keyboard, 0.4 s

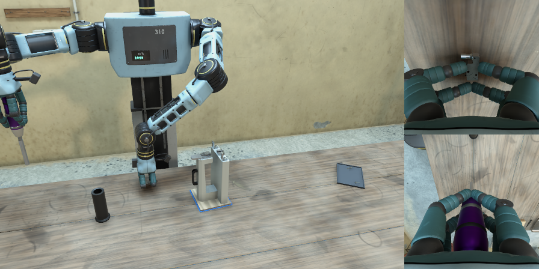R -500 348 746, 2 100 0, 22 -1 -98, 0, tips 20 -7 130, 19 5 131, -19 9 129, -19 -9 129. L -209 709 942, -5 100 0, 28 2 -96, 11, tips 19 15 108, 19 -13 108, -19 -6 107, -19 6 107. Base. Camera 709, 0 46 89, 100 0 0

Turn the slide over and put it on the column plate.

L> r2 x11
